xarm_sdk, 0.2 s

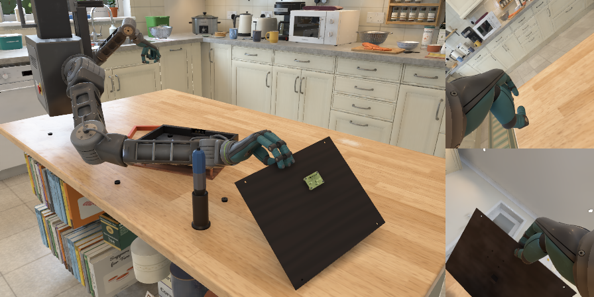R 284 -1001 175, 22 -92 -33, 15 -30 94, 0, tips 17 45 122, 18 56 125, 4 54 125, -12 50 122. L 509 331 194, 0 0 -100, -99 -17 0, 16, tips 17 -25 107, 17 -68 107, 6 -43 74, -10 -41 66. Base. Camera -241 -1556 521, 50 78 -38, 84 -54 -1
right.set_servo_cartesian([284.0, -1000.5, 175.2, 109.2, 4.4, 14.8])
right.set_gripper_position(0)
right.move_thumb(16.8, 45.1, 121.9)
right.move_index(18.3, 56.5, 125.2)
right.move_middle(4.2, 53.9, 124.7)
right.move_ring(-12.4, 50.2, 121.6)
left.set_servo_cartesian([509.5, 331.0, 194.3, -180.0, 0.1, -80.2])
left.set_gripper_position(138)
left.move_thumb(17.2, -25.2, 106.5)
left.move_index(17.1, -68.5, 107.4)
left.move_middle(6.3, -43.2, 74.4)
left.move_ring(-9.6, -40.7, 66.2)
base.move(0.0, 0.0, 0.0)

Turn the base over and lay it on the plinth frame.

right.set_servo_cartesian([284.1, -1000.5, 175.5, 109.1, 4.4, 14.7])
right.move_thumb(19.0, 68.1, 109.8)
right.move_index(19.6, 36.2, 115.6)
right.move_middle(4.2, 47.1, 120.8)
right.move_ring(-13.2, 52.3, 122.6)
left.set_servo_cartesian([509.5, 330.9, 194.3, -180.0, 0.1, -80.2])
left.set_gripper_position(139)
left.move_thumb(17.3, -25.2, 106.6)
left.move_index(16.7, -68.5, 107.4)
left.move_middle(6.3, -43.3, 73.8)
left.move_ring(-9.6, -40.7, 66.3)
